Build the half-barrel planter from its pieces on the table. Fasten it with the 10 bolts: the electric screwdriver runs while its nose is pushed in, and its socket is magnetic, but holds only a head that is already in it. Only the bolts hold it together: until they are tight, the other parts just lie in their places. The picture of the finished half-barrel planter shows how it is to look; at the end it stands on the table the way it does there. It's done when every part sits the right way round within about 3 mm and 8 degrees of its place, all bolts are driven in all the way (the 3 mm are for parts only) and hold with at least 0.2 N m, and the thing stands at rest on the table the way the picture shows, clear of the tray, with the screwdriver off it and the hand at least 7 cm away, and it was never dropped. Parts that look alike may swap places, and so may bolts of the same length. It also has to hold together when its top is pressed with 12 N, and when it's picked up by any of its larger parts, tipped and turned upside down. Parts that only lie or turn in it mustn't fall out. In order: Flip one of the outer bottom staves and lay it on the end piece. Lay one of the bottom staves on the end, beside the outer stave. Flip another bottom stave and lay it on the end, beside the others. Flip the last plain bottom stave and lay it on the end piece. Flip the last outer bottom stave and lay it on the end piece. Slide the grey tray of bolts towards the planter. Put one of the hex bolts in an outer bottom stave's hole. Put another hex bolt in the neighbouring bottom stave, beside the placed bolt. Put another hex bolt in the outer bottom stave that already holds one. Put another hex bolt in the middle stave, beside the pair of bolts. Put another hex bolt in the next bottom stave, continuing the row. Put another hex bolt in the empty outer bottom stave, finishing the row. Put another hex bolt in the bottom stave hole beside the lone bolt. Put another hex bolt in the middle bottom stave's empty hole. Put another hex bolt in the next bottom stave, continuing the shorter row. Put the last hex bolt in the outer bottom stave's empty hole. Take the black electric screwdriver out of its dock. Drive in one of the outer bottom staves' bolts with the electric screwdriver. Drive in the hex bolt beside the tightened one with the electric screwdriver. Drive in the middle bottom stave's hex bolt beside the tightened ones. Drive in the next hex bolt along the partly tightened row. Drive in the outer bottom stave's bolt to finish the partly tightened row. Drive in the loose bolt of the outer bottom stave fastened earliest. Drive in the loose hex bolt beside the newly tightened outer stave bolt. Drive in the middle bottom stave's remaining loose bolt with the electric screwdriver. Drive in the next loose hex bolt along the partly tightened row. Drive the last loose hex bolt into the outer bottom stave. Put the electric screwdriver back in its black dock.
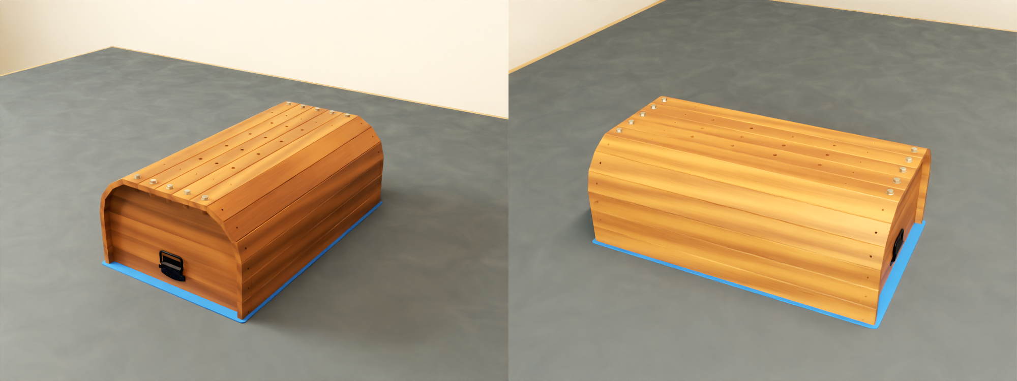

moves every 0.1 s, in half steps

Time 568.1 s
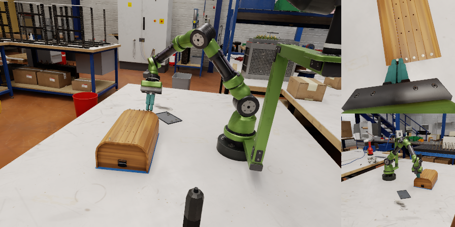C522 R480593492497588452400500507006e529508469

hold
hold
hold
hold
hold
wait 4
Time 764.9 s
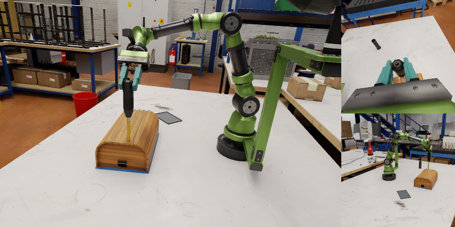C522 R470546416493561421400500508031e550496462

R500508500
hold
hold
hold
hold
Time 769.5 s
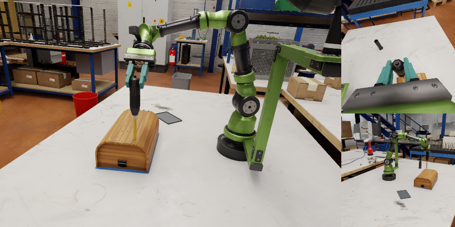C522 R475544416493562421400500509031e555494462

hold
R500508500
R500508498
R500510498
hold
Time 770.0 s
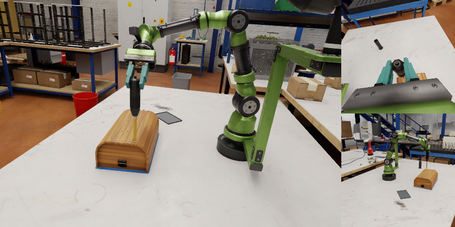C522 R475545415493561421400500509031e555494462

R500510500
hold
hold
R500508500
hold
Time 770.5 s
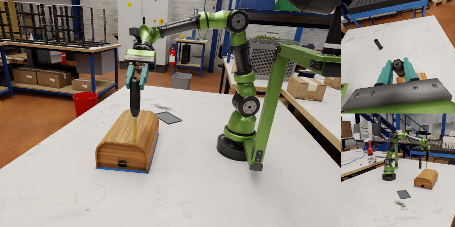C522 R475545416493562421400500509031e555494462

hold
hold
hold
hold
hold
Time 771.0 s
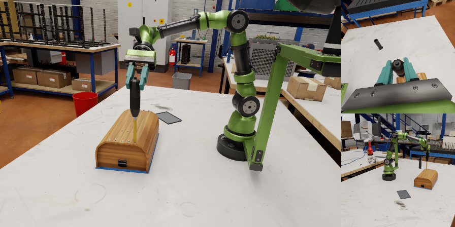C522 R475545416493562421400500509031e555494462

hold
hold
hold
hold
hold
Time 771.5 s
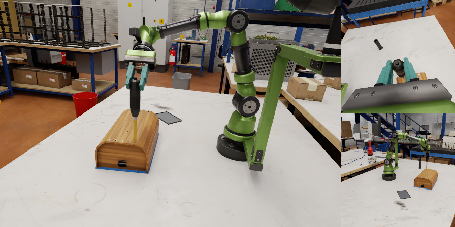C522 R475545416493562421400500509031e555494462

hold
hold
hold
hold
hold
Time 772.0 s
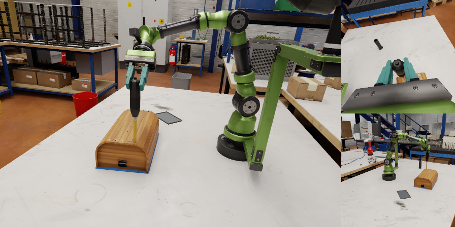C522 R475545416493562421400500509031e555494462

R500506500
hold
hold
hold
R500508498
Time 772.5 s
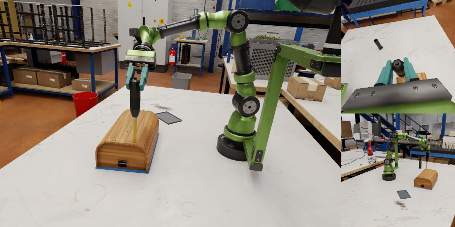C522 R475545416493561421400500509031e555494462

hold
hold
hold
hold
hold
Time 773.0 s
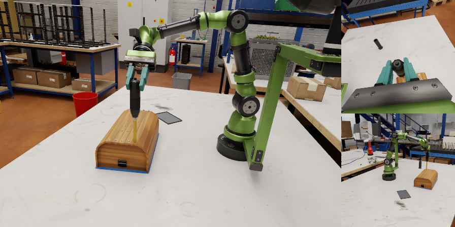C522 R475546416493562422400500509031e555494462

R500506500
hold
hold
R498506500
hold
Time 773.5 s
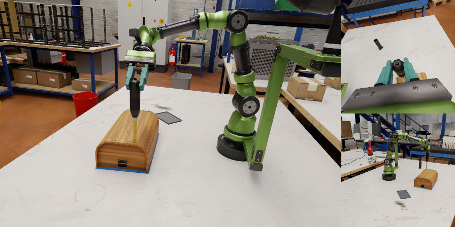C522 R475546416493562421400500509031e555494462

hold
R500506498
hold
R500508500
hold
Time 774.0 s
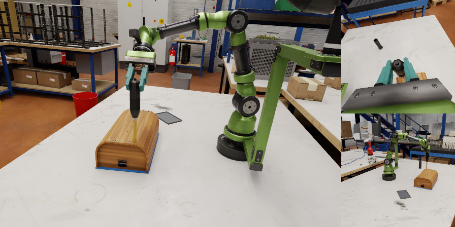C522 R475546416493562421400500509031e555494462

hold
R500508498
hold
hold
hold
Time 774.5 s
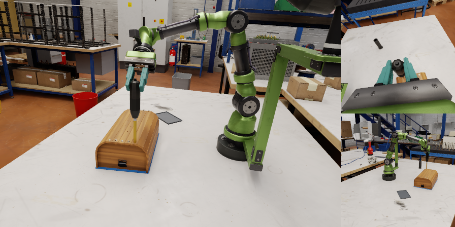C522 R475546415494562422400500508031e555494462

hold
hold
hold
hold
hold
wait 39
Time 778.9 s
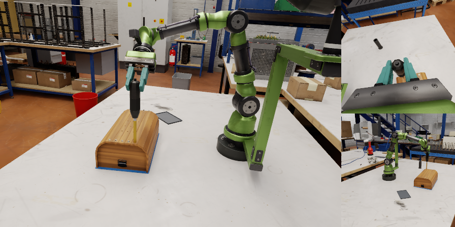C522 R475546416493562422400500509031e555494462

hold
hold
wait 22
R500502500
R500494500
R496480502500502500500
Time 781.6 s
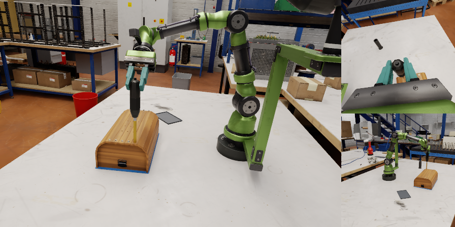C522 R475546416493562421400500509031e555494462

R492464508500504500500
R488446526502510502500
R482446544502514500500
R472452564502516500500
R466460580502518500500
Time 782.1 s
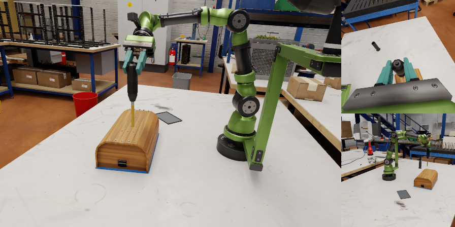C522 R470534425486563424402500519031e556493463

R466470590500520500500
R468478594500518500500
R468486598500516500500
R470490598500516502500
R474498600500516502500
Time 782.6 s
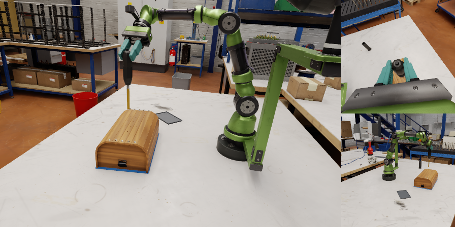C522 R462528451473563428406500535031e551495468

R476504602500516500500
R478510600498516500500
R482514596498518502500
R486524590498518502500
R490536580498516500500
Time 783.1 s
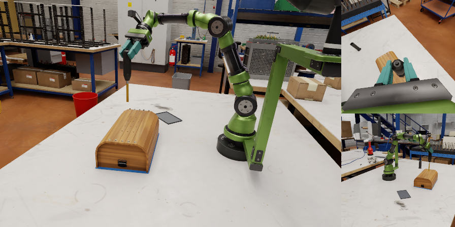C522 R456532478461562432413500549031e545499476

R494542560498514500500
R496542540498510502500
R498530520
R500518508
R500508502
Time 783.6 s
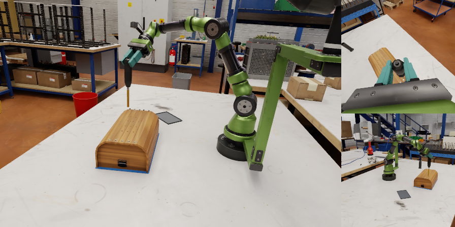C522 R455541488456561434417500556031e543500479

hold
hold
hold
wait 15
R504500504
R508502508500500498500
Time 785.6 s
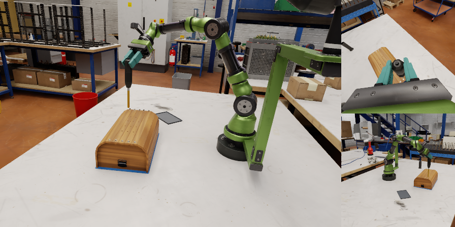C522 R456542488456561434417500555031e543500479

R508504508
R504504506
R502502502
hold
R500498500
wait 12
R500500500
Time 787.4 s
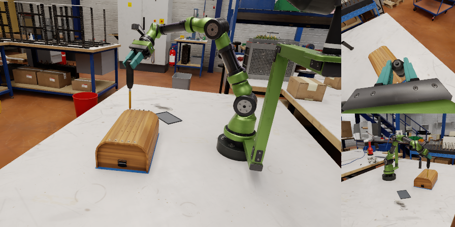C522 R457543489456562434417500555031e543500480

R500502500
R500504500
hold
R500504500
R500506500
hold
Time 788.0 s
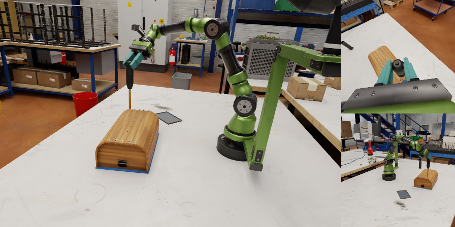C522 R457544489456561434417500556031e543500480

R500508500
hold
R500508500
hold
R500510500
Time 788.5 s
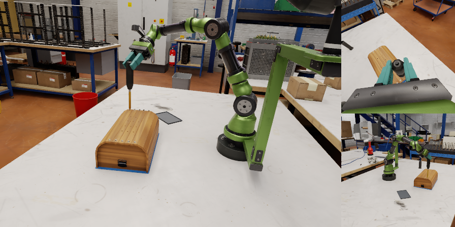C522 R457544489456561434417500556031e543500480

hold
hold
hold
R500508500
hold
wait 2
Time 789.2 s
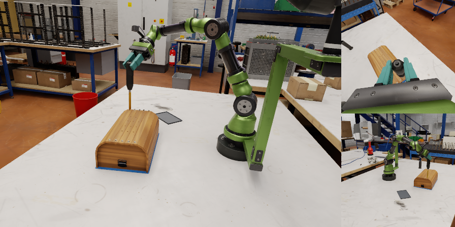C522 R457545489456561434417500555031e543500480

R500508500
hold
hold
R500508500
hold
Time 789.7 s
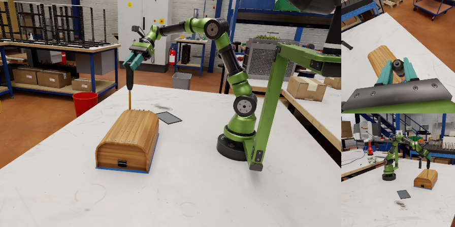C522 R457545490456561434417500555031e543501480

hold
hold
hold
hold
hold
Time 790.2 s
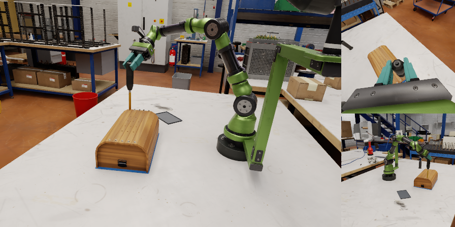C522 R457545490456561434417500555031e543501480

hold
hold
R502508500
hold
R500508498
